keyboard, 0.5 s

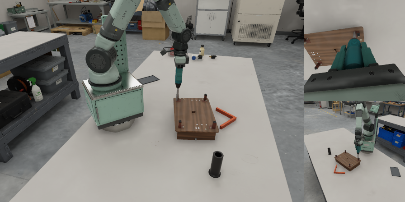R 136 473 1026, -1 100 0, 1 0 100, 36. Camera 697, -1 52 85, 100 2 0

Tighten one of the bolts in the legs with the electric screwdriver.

> a1 f2 x36
